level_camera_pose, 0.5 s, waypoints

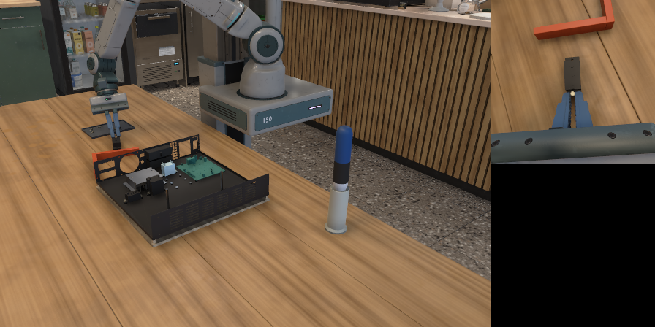R -407 518 1292, 20 88 -44, -95 6 -32, 6. Base. Camera 1304, 0 43 90, 100 0 0
R398630573520588456405506468006 B500500500

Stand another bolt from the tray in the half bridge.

R398630573520588456405506468000
